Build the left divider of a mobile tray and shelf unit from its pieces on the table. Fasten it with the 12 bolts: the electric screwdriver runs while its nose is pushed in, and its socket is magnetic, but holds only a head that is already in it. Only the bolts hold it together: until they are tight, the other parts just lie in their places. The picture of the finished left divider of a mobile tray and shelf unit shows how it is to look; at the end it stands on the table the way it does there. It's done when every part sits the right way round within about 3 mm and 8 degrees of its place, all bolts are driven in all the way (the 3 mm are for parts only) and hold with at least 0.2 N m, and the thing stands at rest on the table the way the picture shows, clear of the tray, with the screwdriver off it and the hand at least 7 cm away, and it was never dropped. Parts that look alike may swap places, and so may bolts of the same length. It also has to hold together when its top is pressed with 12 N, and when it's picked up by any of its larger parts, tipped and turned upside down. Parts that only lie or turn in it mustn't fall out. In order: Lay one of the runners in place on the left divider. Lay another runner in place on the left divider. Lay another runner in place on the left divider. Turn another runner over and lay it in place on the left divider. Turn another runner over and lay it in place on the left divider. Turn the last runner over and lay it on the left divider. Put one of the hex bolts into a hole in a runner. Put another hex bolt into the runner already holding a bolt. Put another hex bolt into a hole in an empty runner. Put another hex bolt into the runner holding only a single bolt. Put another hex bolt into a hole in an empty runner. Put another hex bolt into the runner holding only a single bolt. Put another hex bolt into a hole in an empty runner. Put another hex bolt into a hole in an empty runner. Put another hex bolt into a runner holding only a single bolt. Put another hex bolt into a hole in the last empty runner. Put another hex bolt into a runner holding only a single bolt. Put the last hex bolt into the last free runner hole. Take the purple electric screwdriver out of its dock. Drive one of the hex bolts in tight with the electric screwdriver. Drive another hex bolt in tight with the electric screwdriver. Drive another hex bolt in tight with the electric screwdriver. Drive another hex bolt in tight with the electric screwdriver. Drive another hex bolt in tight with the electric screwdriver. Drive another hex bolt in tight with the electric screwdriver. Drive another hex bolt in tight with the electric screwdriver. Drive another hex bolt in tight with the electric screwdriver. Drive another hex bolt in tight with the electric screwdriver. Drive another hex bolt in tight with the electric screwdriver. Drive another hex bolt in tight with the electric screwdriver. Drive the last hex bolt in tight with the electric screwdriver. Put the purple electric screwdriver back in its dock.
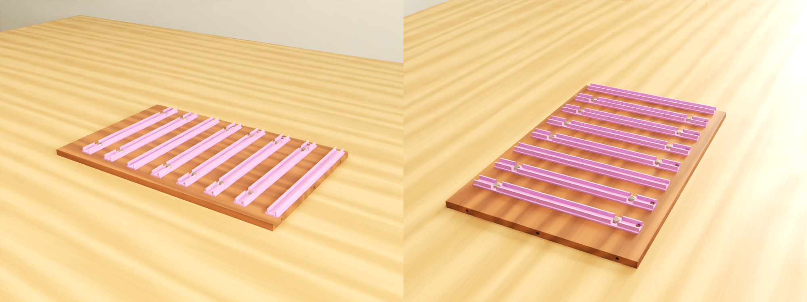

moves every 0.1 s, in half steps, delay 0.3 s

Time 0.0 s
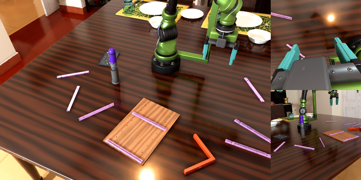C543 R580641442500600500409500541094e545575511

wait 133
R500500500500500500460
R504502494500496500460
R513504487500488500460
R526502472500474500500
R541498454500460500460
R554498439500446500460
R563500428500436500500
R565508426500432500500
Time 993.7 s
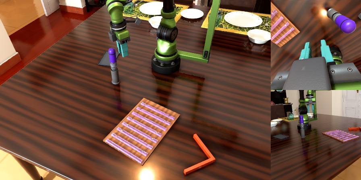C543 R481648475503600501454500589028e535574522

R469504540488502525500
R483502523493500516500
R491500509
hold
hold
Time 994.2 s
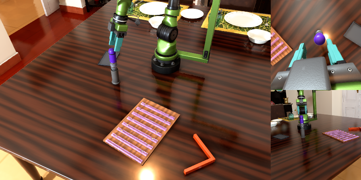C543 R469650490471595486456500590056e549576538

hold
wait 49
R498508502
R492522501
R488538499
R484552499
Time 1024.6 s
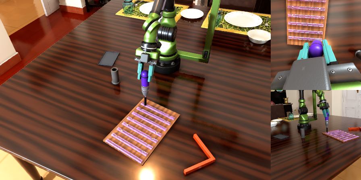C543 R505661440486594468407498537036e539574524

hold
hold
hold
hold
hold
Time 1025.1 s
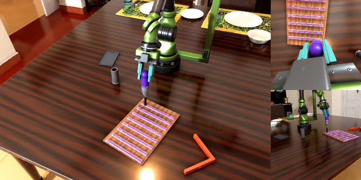C543 R505661440486594468407498537036e539574524

hold
hold
hold
hold
hold
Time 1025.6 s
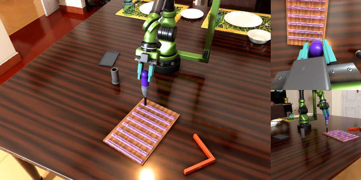C543 R505661440486594468407498537036e539574524

hold
hold
hold
hold
hold
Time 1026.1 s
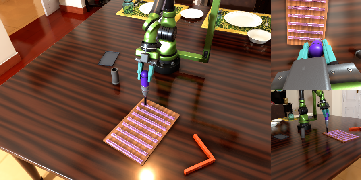C543 R505661440486594468407498537036e539574524

hold
hold
hold
hold
hold
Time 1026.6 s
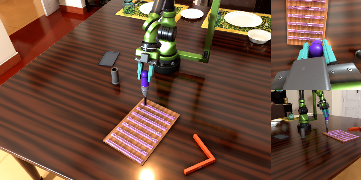C543 R505661440486594468407498537036e539574524

hold
hold
hold
hold
hold
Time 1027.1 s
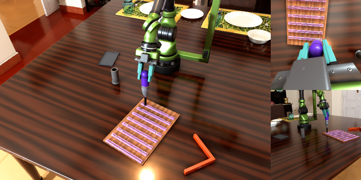C543 R505661440486594468407498537036e539574524

hold
hold
hold
hold
hold
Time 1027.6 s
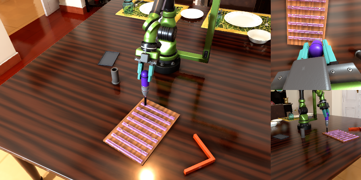C543 R505661440486594468407498537036e539574524

hold
hold
hold
hold
hold
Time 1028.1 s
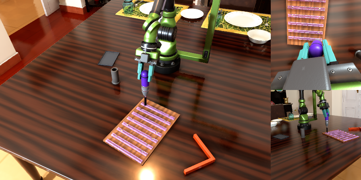C543 R505661440486594468407498537036e539574524

hold
hold
hold
hold
hold
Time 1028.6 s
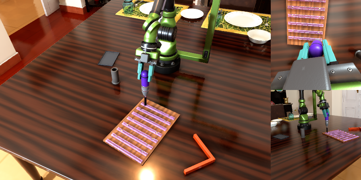C543 R505661440486594468407498537036e539574524

hold
hold
hold
hold
hold
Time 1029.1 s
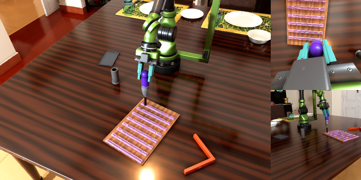C543 R505661440486594468407498537036e539574524

hold
hold
hold
R500500500
R498500500502500498500
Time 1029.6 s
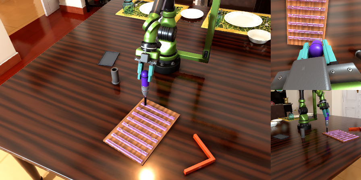C543 R505661440486594468407498537036e539574524

R490500499502500492500
R480500499505500484500
R470502496505500478500
R466504496505500476500
R466504494503500478500
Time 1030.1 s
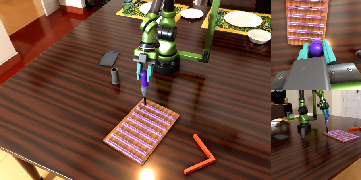C543 R504662440489594469407502537036e538574523

R474504494503500484500
R486502497
hold
hold
hold
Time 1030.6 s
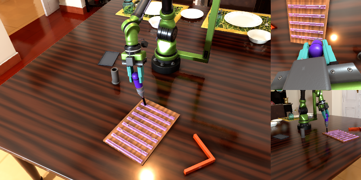C543 R496662439508596473409518537036e531575514

hold
R490502499500500496500
R478506497503500488500
R468508496503500480500
R464508496503500478500
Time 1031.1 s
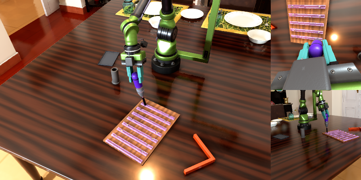C543 R496662439508596472409518537036e531575514

R466508496503500478500
R472510496503500480500
R480508497503502486500
R488506497502502492500
R494502498500500496500
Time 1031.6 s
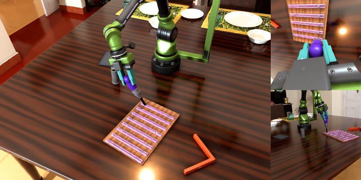C543 R488665438527593476414535537036e522578504

R496498498
R496494498
R494492498
R496490500500500502500
R498488500500500506500
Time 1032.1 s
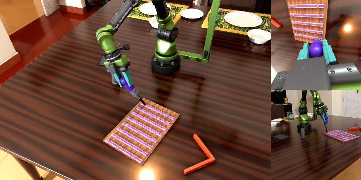C543 R486666437533592477417540538036e517581500

R503484490499500510500
R505478478499502514500
R508474462497502522500
R511474447494500528500
R512476437494500532500
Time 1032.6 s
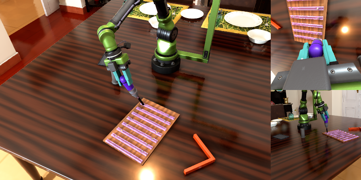C543 R485664436529593476415536538035e519580501

R510480431496500536500
R508486434494500534500
R509490444494498528500
R507494458495498522500
R506494470497500514500
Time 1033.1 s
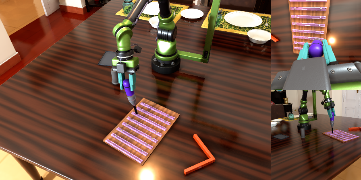C543 R488657420500596472408511538036e525579501

R503496484498500508500
hold
hold
hold
hold
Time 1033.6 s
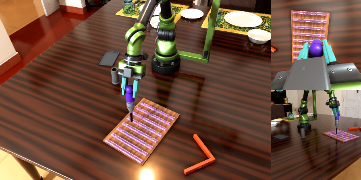C543 R489657411486594469407498537035e528579497

hold
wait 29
R500500496504500502500
R503502486507500508500
R506506474513500515500
R506510464517500521500
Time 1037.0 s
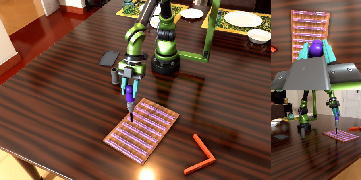C543 R490657412486594469407498537035e528579498

R506514464517500521500
R505512476511500515500
R503506490
hold
hold
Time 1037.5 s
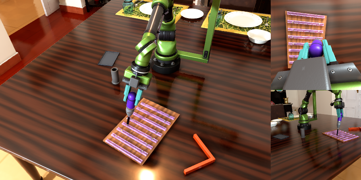C543 R491660404471594481409479535035e530584487

hold
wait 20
R500500500
R500504502
R500506504
R500504504
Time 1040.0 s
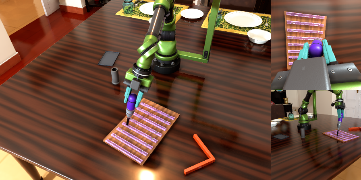C543 R491660404470594482409478535035e531585485

R500502504
hold
hold
R502502500
hold
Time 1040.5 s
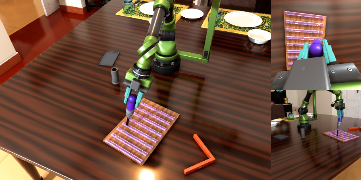C543 R491661404470594482409478535035e531585486

hold
hold
hold
hold
hold
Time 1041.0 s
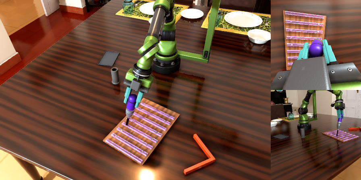C543 R491661404470594482409477535035e531585486

hold
hold
hold
R498500502
R494500504498500496500
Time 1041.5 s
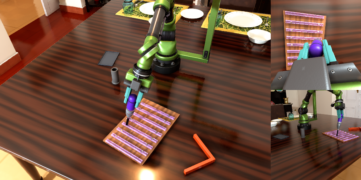C543 R491661404469594482409477535035e531585486

R490498507496500494500
R483496511493502490500
R477494515491502483500
R473494518487500481500
R473496520487500481500
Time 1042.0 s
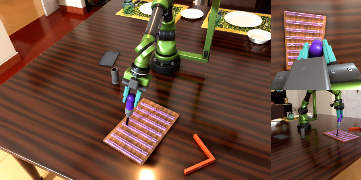C543 R490661405473594480408481535035e530584487

R477498519489500485500
R487496509495500492500
hold
hold
hold
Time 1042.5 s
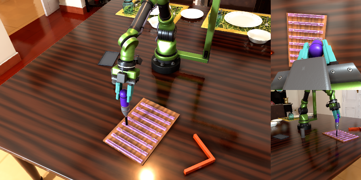C543 R483661410487594470407499537035e524582493

hold
hold
hold
hold
hold
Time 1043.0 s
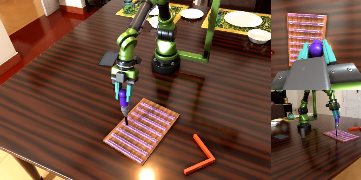C543 R483660410488595470407500537035e524582493

hold
hold
hold
hold
hold
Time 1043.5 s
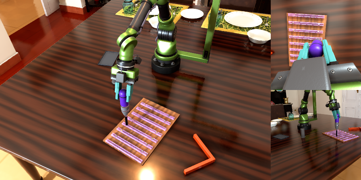C543 R483660410488595470407500537035e524582493

hold
hold
hold
hold
hold
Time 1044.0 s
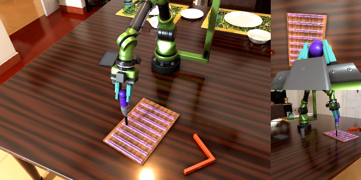C543 R483660410488595470407500537035e524582493

hold
hold
hold
hold
hold
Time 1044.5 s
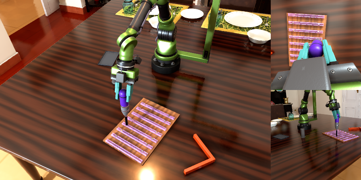C543 R483660410488595470407500537035e524582493

hold
R500498500
hold
R502500500
hold
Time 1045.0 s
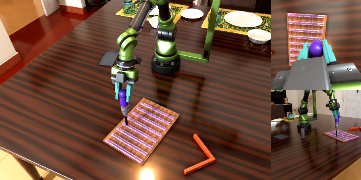C543 R483660410488595470407500537035e524582493

R500502500
R500504502
R500506502
R500508502
R500510502
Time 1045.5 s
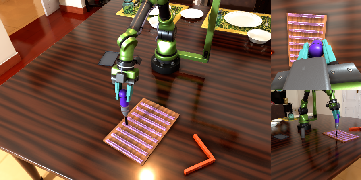C543 R483661410487595470407499537035e524582493

R500512502
hold
R502508500
hold
R500510500
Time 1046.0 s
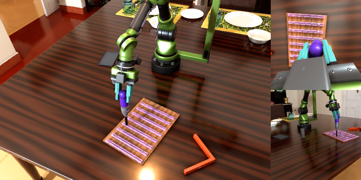C543 R483661410488594470407500537035e524582493

hold
hold
hold
hold
hold
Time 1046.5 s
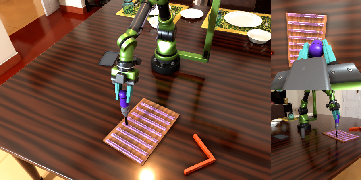C543 R483661410488595470407500537035e524582493

R500510500
hold
R500510500
hold
R502512502
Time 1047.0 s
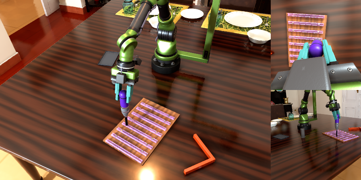C543 R483662410488595470407500537035e524582493

hold
hold
hold
hold
R500510500
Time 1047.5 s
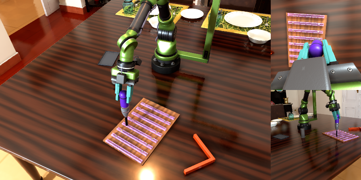C543 R483662410487594470407499537035e524582493

hold
hold
hold
R500510500
hold
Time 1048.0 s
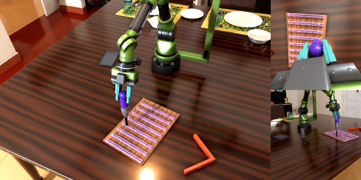C543 R483662410488595470407499537035e524582493

hold
R500510502
hold
hold
R500510502
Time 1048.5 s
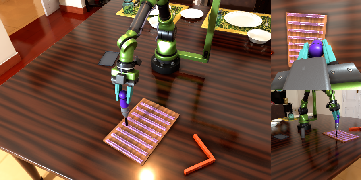C543 R483662410488595470407500537035e524582492

hold
hold
R500512502
hold
hold
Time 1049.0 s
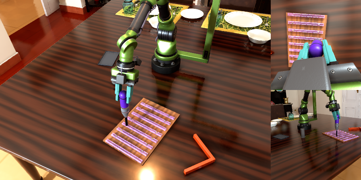C543 R483662410488594469407500536035e524582493

hold
hold
hold
hold
hold
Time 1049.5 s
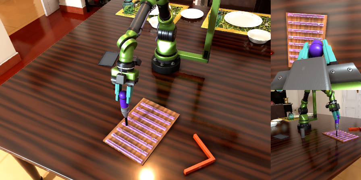C543 R483662410488594470407500537035e524582493

hold
hold
hold
hold
hold
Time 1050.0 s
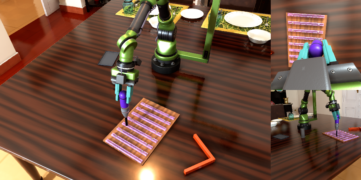C543 R483662410488594470407500537035e524582493

hold
hold
hold
hold
hold
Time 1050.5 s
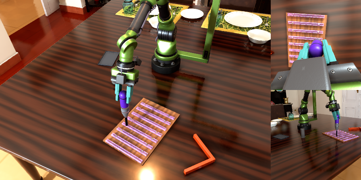C543 R483662410488594470407500537035e524582493

hold
hold
hold
hold
hold
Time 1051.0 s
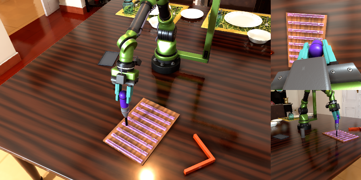C543 R483662410488594470407500537035e524582493

hold
hold
hold
hold
R500504502
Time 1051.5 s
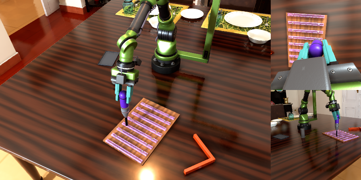C543 R483662410488594470407500537035e524582493

R502496502
R504494498504500502500
R510498493508500506500
R519500485511500513500
R527500480515500519500
